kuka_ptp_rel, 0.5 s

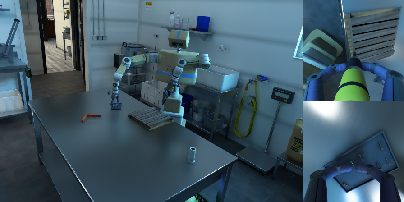R joints 84 49 -123 55 -55 17 -60, 411 -530 6, 0 0 -100, -95 31 0, 7, tips 0 -12 130, 0 12 131. L joints 110 -1 -107 81 -59 18 -46, 424 -17 211, 7 -27 -96, 72 -65 24, 24, tips 0 22 130, 0 -19 130. Torso joints 498. Base. Camera 2329 186 894, -91 -17 -37, -21 98 7

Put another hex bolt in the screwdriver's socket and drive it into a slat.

R: PTP_REL {A1 0.02, A2 -0.22, A3 0.01, A4 -0.53, A5 -0.29, A6 0.41, A7 0.19}
L: PTP_REL {A1 -7.35, A2 0.70, A3 7.32, A4 -0.07, A5 3.52, A6 -6.17, A7 16.86}
L: GRIP(9.5)
